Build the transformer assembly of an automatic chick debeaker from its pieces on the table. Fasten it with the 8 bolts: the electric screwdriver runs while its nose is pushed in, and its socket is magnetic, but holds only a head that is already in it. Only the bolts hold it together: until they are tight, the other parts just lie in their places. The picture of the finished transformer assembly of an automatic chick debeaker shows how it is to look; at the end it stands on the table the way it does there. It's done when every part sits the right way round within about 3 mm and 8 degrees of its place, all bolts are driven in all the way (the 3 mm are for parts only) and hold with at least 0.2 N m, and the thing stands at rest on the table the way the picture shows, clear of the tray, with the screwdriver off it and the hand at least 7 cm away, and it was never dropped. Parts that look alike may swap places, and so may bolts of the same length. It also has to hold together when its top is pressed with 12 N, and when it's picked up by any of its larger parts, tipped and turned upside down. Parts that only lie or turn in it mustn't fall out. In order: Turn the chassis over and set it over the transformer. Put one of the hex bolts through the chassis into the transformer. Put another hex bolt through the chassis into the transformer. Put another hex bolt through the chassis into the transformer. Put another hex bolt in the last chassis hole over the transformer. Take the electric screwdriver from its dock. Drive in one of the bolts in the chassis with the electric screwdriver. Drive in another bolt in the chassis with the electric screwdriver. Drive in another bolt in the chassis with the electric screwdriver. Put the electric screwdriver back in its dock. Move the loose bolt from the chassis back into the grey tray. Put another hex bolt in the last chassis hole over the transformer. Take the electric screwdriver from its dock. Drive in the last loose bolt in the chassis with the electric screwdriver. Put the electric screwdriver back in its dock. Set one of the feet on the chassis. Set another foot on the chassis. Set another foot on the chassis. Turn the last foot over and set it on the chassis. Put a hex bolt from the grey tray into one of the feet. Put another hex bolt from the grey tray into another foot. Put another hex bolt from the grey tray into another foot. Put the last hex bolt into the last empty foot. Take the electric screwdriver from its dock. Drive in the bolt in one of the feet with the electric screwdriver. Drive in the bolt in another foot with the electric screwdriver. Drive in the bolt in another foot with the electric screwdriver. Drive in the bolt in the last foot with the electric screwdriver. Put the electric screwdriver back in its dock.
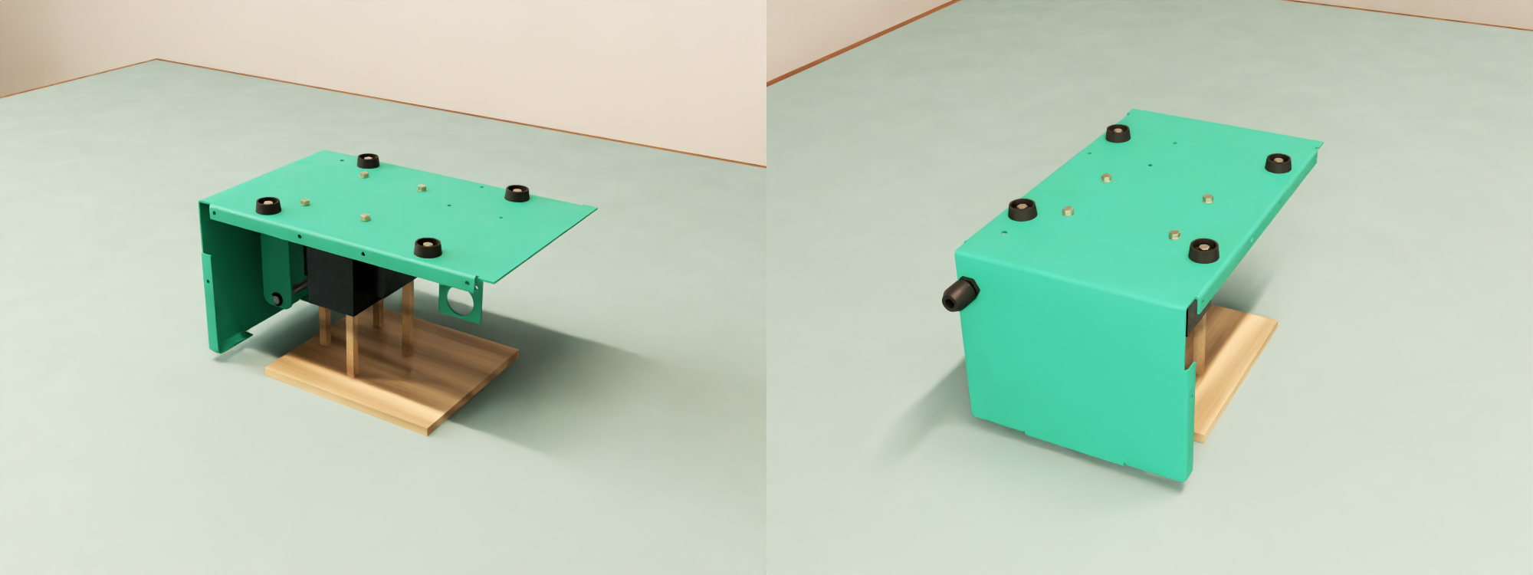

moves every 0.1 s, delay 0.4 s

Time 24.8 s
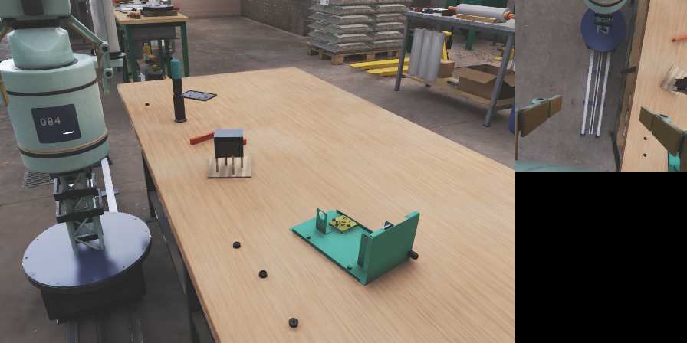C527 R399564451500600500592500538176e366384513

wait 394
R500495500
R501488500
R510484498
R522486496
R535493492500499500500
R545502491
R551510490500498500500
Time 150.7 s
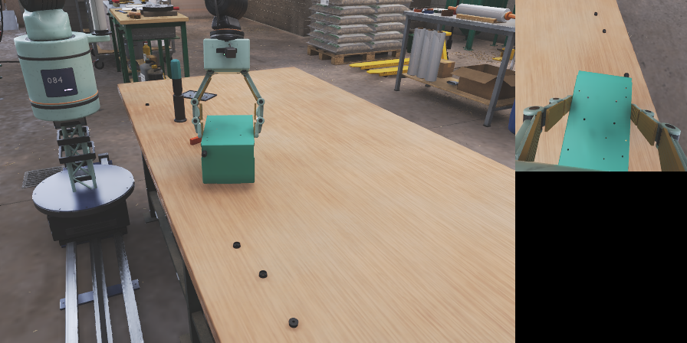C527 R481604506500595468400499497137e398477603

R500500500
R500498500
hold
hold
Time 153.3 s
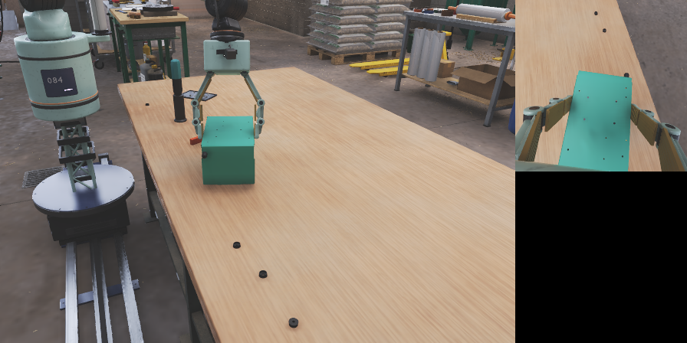C527 R481605506501595468400499497137e398477603

hold
hold
hold
hold
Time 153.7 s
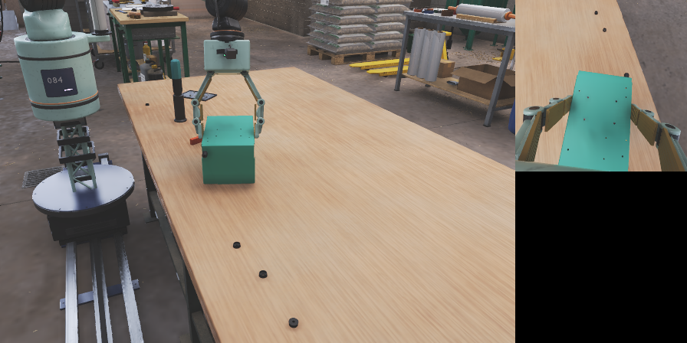C527 R482605507500595468400499497137e398477603

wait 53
R500500500500500500515
hold
hold
R499500501500500500492
R499501501500500500504
hold
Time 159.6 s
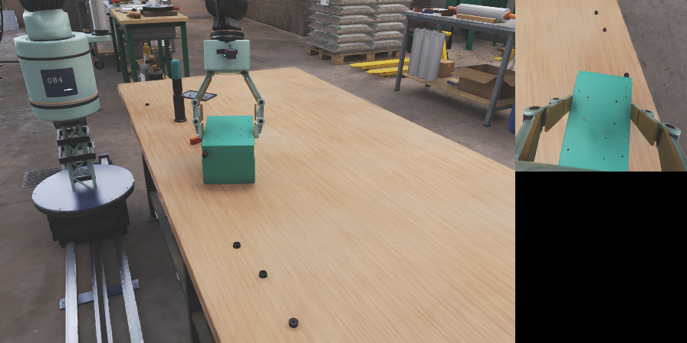C527 R482605507501595468400500497141e398477603

hold
hold
hold
hold
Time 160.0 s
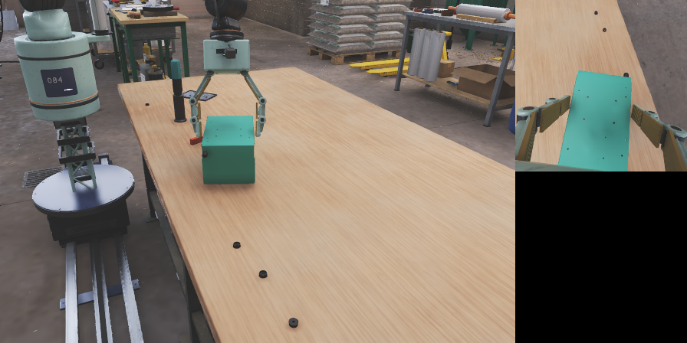C527 R481604507501595468400500496155e398476603

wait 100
R500495500
R500490500
R500481500
R500476500
R500477500
R500484500
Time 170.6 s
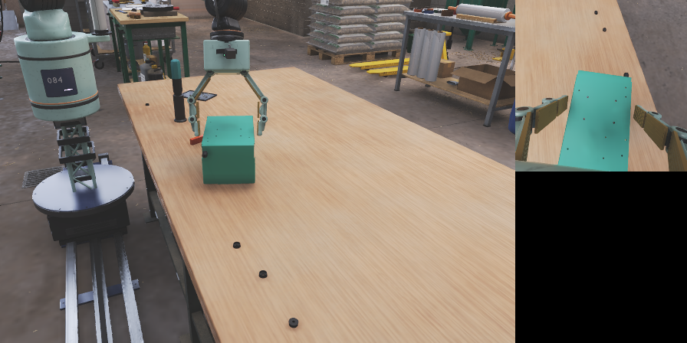C527 R481604507501595468400500496156e398476603

R500493500
hold
R500499500
hold
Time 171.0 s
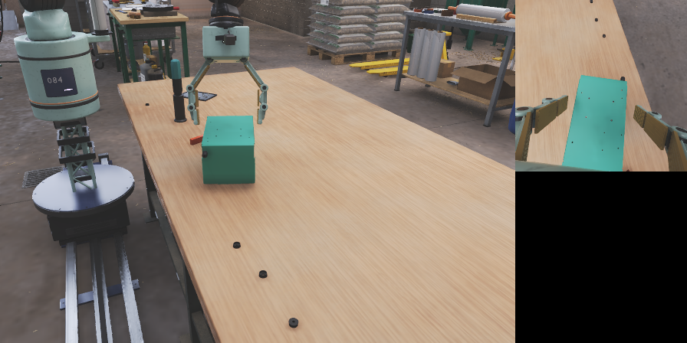C527 R481595507501595468400500496156e397471604

hold
B500500501
B502500504
B504500509
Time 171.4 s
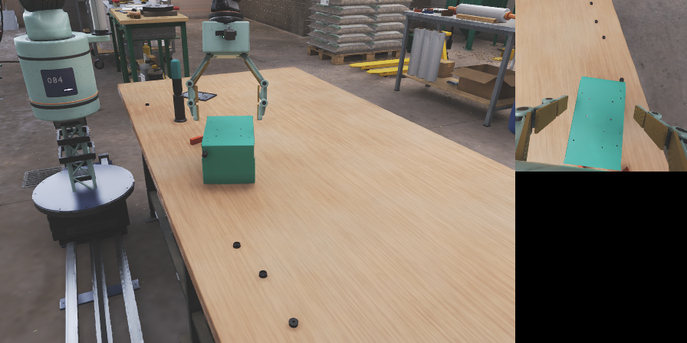C527 R481593507501595468400500496156e396470604

B506500515
B508500521
B510500526
B513500530
B516499535
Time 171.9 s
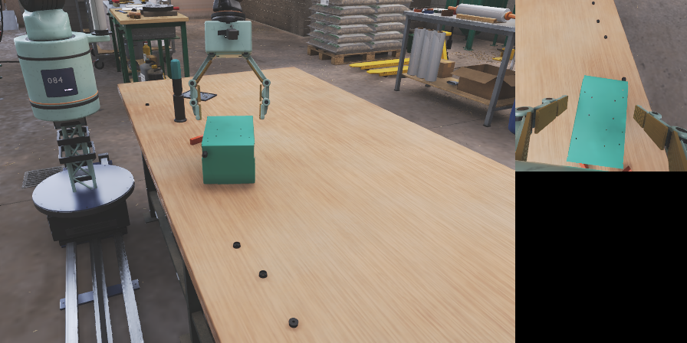C527 R485593509501595468400500495156e399470606

B519498540
B521498545
B525497549
B528495553
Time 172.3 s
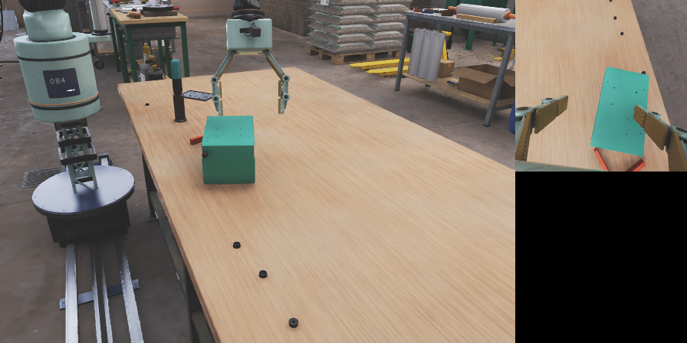C527 R499593520503595468401500488156e406470610

B532493558
B535491562
B539488566
B543485569
